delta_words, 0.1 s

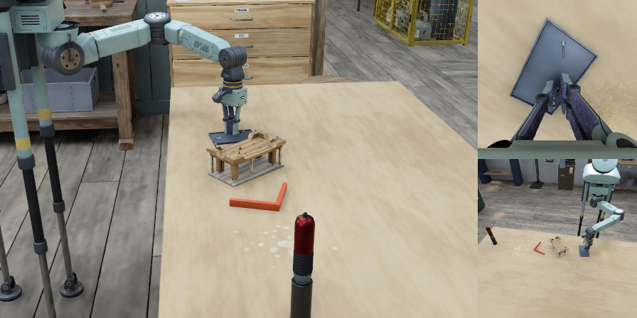R -22 735 1893, 0 100 0, -72 0 70, 11. Base. Camera 760, 0 41 91, 100 0 0

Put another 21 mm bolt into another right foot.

R right 1 down 3 near 2 ccw 3 B500500500
